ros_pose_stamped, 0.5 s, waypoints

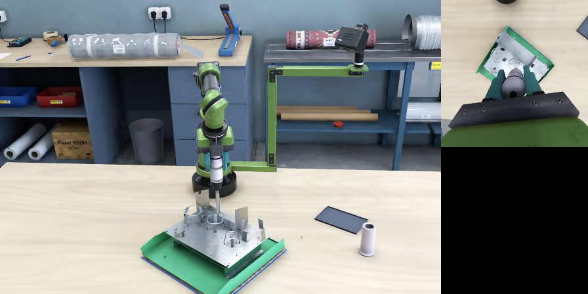R 382 67 296, -31 -6 -95, -21 98 1, 38. Camera 1553 246 907, -90 -13 -42, -12 99 -4
pose: {position: {x: 0.3816, y: 0.0669, z: 0.2956}, orientation: {x: 0.105, y: -0.981, z: 0.012, w: 0.160}}
gripper: {position: 0.0379}

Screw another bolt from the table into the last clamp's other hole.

pose: {position: {x: 0.3231, y: -0.0244, z: 0.2838}, orientation: {x: 0.087, y: -0.984, z: 0.011, w: 0.157}}
gripper: {position: 0.0283}
